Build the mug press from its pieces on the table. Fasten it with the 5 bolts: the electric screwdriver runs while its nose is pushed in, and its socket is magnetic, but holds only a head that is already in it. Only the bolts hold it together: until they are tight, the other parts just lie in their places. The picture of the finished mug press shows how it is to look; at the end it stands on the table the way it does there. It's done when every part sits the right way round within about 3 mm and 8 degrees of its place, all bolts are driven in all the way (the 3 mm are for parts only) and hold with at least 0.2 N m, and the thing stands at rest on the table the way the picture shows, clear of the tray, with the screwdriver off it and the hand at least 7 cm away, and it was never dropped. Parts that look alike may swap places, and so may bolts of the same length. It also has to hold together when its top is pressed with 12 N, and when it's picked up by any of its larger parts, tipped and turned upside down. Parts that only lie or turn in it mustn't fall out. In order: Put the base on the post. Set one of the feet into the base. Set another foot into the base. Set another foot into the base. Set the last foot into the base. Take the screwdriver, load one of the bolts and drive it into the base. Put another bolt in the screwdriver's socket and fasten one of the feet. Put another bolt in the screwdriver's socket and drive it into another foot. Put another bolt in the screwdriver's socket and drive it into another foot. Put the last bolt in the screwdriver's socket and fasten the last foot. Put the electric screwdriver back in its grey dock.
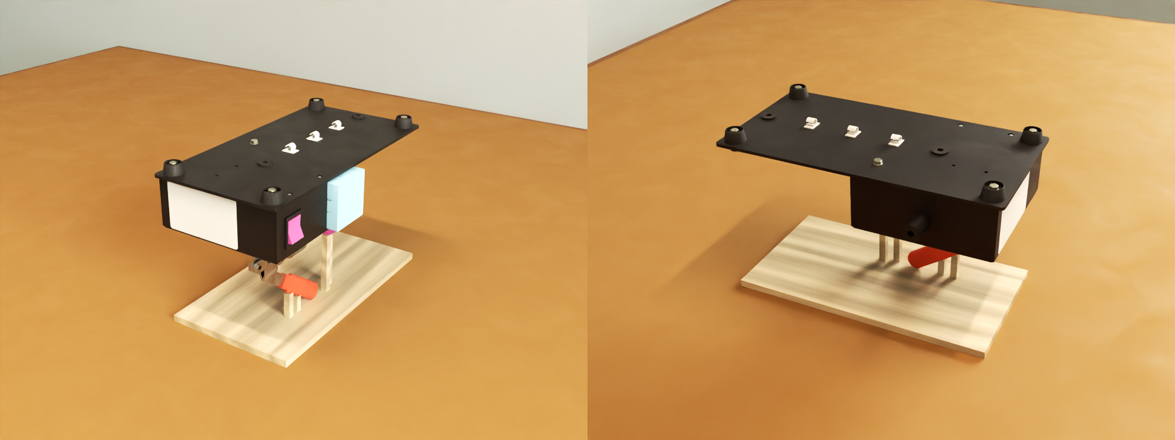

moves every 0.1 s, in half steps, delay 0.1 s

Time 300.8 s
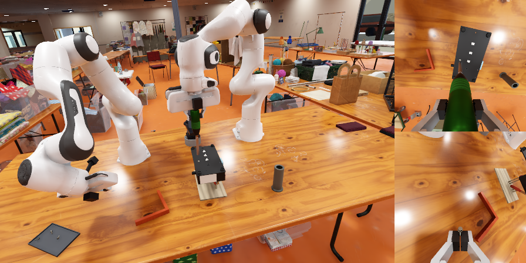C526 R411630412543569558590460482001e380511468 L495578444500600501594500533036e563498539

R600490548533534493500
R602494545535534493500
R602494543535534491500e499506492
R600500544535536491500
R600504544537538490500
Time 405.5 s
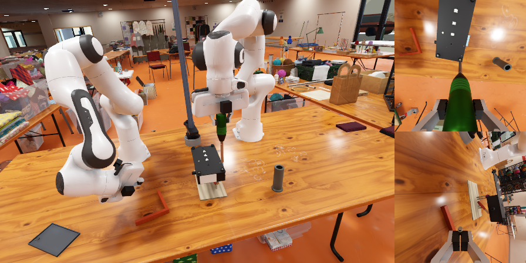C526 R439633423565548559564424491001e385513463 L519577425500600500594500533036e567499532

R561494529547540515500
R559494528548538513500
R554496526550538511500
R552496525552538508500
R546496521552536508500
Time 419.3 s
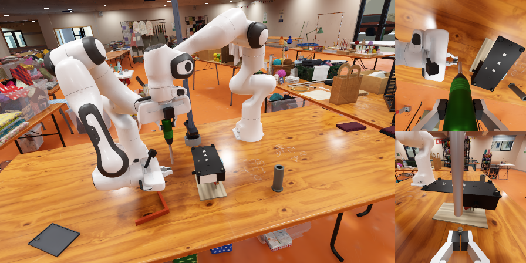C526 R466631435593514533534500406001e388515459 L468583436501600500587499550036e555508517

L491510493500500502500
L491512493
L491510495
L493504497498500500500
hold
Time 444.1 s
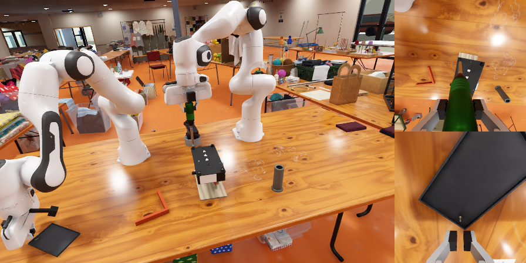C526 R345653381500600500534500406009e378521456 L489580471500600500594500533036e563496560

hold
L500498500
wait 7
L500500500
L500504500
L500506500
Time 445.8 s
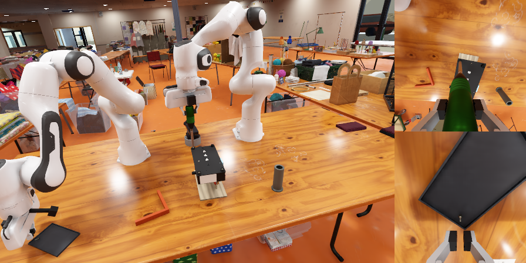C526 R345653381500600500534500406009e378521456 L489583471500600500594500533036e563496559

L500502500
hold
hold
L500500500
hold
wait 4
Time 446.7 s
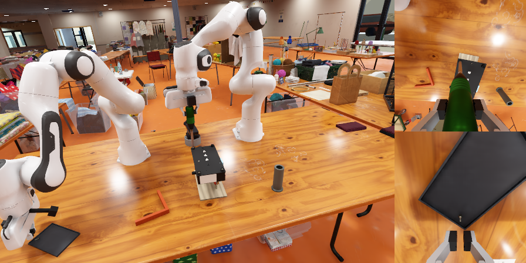C526 R345653381500600500534500406009e378521456 L489584471500600500594500533036e563496559

hold
hold
L500500502
hold
L498500500
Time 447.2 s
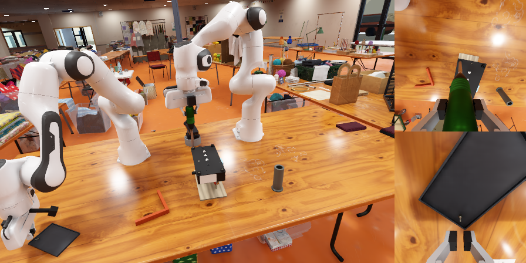C526 R345653381500600500534500406009e378521456 L489584471500600500594500533036e563496559

hold
L500500498
hold
L502500500
hold
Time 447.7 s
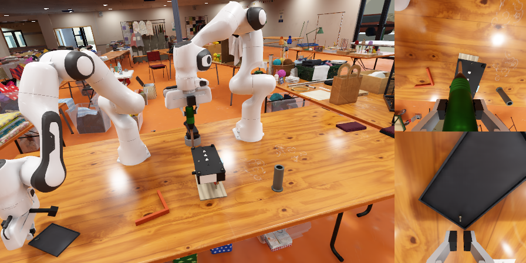C526 R345653381500600500534500406009e378521456 L489584471500600500594500533036e563496558

hold
L498500500
hold
hold
hold
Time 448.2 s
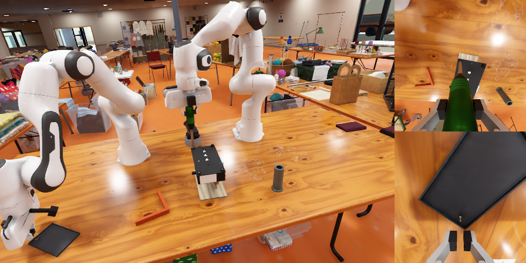C526 R345653381500600500534500406009e378521456 L489584471500600500594500533036e563496558

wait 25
L500502500
L500506500
L500512500
L500512500
L500510500
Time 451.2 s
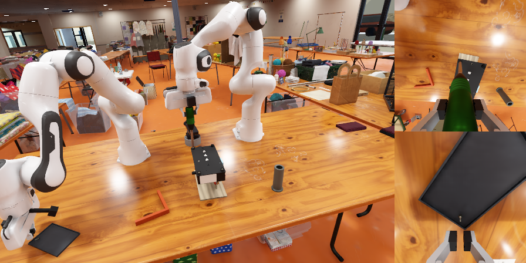C526 R345653381500600500534500406009e378521456 L489585471500600500594500533036e563496558

L500510500
hold
L500510500
L500512502
hold
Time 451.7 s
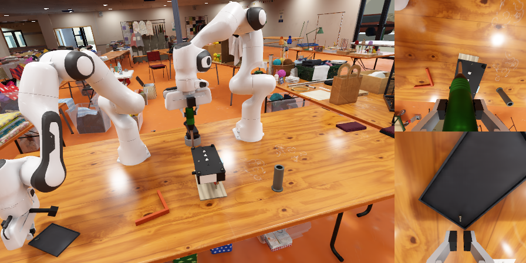C526 R345653381500600500534500406009e378521456 L488585471501600500594499533036e563496558

hold
hold
hold
hold
hold
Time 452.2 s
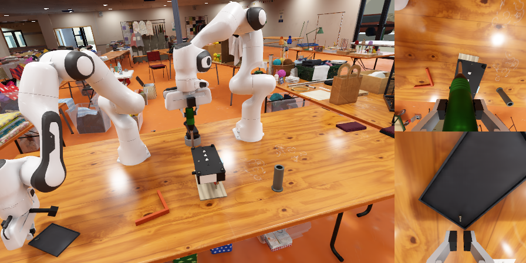C526 R345653381500600500534500406009e378521456 L488585471501600500594500533036e563496558

hold
R500500500500500500503 L500512500
R500502500500500500503
R500506500500500500503
R500510498500498500495
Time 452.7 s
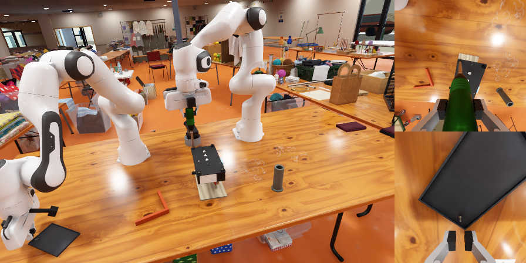C526 R345653381500600500534500406012e378521456 L488585471501600500594499533036e563496557

R500516498500496500500
R498516498500496500500
R498514500 L502512500
hold
R502502500
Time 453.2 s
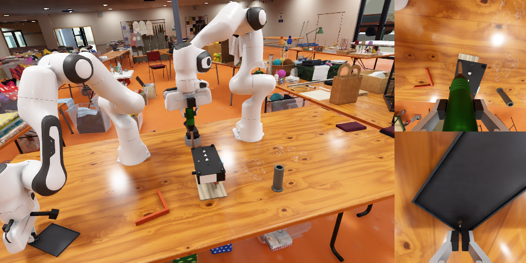C526 R345657380500600500536500407004e377523454 L489586471500600500594500533036e563496557

hold
R500500500500498500500
L500512502
hold
hold
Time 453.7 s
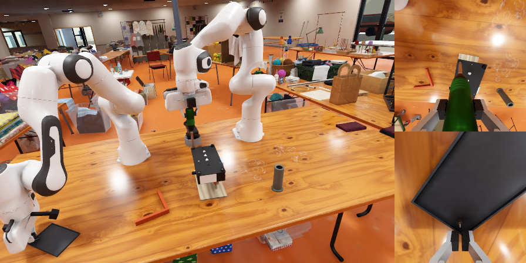C526 R345657380500600500537500407004e377523454 L489586471500600500594500533036e563496557

hold
hold
R500502500
R500506500
R502508502
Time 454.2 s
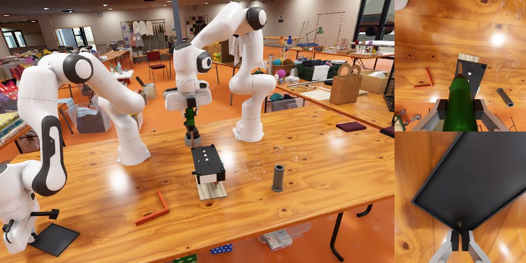C526 R345657380500600500537500407004e377523454 L489586471500600500594500533036e563496557

R502508502
R504506501
R507504503
R509500503 L500512500
R509498503
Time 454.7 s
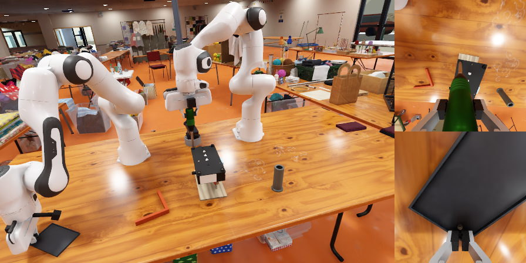C526 R346659381500600500537500407004e377524453 L489586471500600500594500533036e563496557

R511500504
R511500504
R511500504
R511500504
R511500504
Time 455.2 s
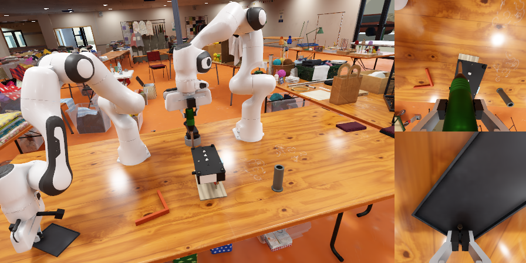C526 R349658382500600500536500407004e378523454 L488586471501600500594499533036e563496557

R511500504
R511500504
R511500504
R507498503
R504494501500500500506
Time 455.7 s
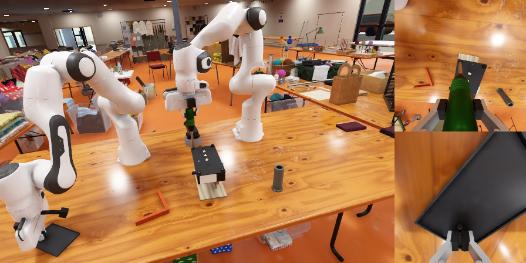C526 R351658383500600500537500407004e379522454 L488586471501600500594499533036e563496557

R500492500
R500490500
R498488500
R500488498
R500490498
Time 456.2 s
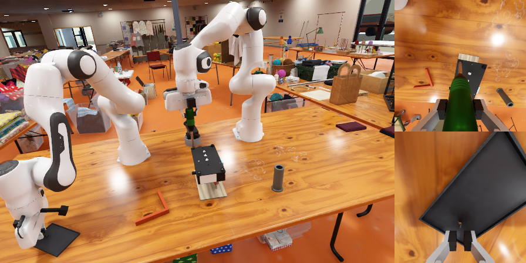C526 R351656383500600500537500407010e380521455 L488586471501600500594500533036e563496557

R500494500
R500494502
hold
R500500500
hold
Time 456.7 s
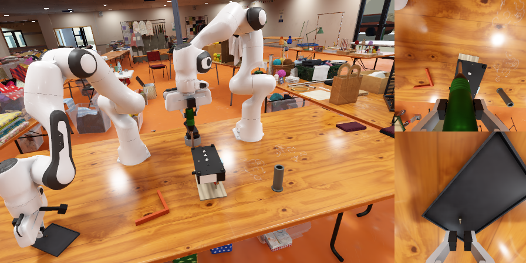C526 R352654383500600500537500407010e381520456 L488586471501600500594500533036e563496557

hold
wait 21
R500504500500508500500
R500510500500516500500
R498514500500522502500
R498518500500524502500
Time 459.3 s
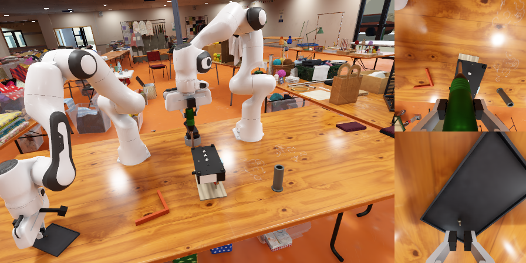C526 R352656383500600500529500404010e381520456 L488586471500600500594500533036e563496557

R498516500500516500500
R500514500500506500497
R500508500
R502508502
R498504500
